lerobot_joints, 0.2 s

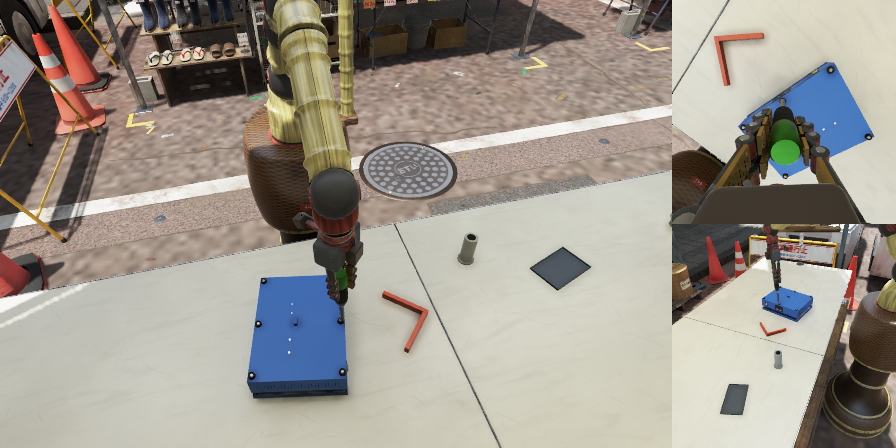R joints 1 34 16 73 1 63 -48, 702 -2 259, -9 2 -100, 72 -69 -8, 30. Torso joints 254. Base. Camera 1221 -98 961, -70 13 -70, 22 98 -4
{"j1.pos": 0.6, "j2.pos": 33.5, "j3.pos": 15.9, "j4.pos": 72.8, "j5.pos": 1.5, "j6.pos": 62.8, "j7.pos": -47.7, "grip.pos": 23, "t1.pos": 254.2, "forward.pos": 0.0, "left.pos": 0.0, "turn_left.pos": 0.0}

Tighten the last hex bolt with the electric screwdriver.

{"j1.pos": 1.3, "j2.pos": 35.9, "j3.pos": 15.0, "j4.pos": 70.4, "j5.pos": 2.2, "j6.pos": 65.8, "j7.pos": -48.6, "grip.pos": 0, "t1.pos": 254.3, "forward.pos": 0.0, "left.pos": 0.0, "turn_left.pos": 0.0}
